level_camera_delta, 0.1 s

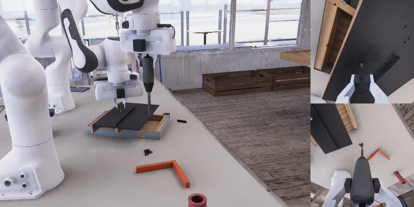R -30 164 934, -1 100 0, 82 0 -57, 38. L -164 382 1172, 0 100 0, 97 0 25, 8. Camera 486, -1 31 95, 100 4 0

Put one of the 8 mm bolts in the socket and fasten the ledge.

R500499500500500500462 L499505499500501500501
